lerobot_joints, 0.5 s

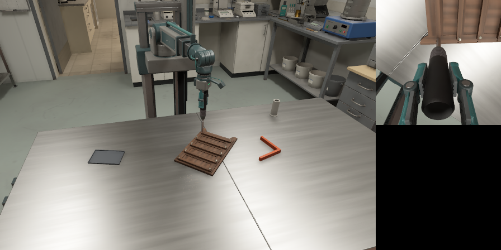R joints -10 90 40 40 0 -90 -37, 583 92 194, 0 1 -100, 73 -69 0, 31. Torso joints 689. Base. Camera 1616 -243 773, -81 20 -55, 24 97 0
{"j1.pos": -9.8, "j2.pos": 90.2, "j3.pos": 40.3, "j4.pos": 40.3, "j5.pos": 0.1, "j6.pos": -89.9, "j7.pos": -36.9, "grip.pos": 32, "t1.pos": 689.3, "forward.pos": 0.0, "left.pos": 0.0, "turn_left.pos": 0.0}

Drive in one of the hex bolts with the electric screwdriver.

{"j1.pos": -10.0, "j2.pos": 89.8, "j3.pos": 40.8, "j4.pos": 40.8, "j5.pos": -0.1, "j6.pos": -89.7, "j7.pos": -36.7, "grip.pos": 0, "t1.pos": 689.1, "forward.pos": 0.0, "left.pos": 0.0, "turn_left.pos": 0.0}
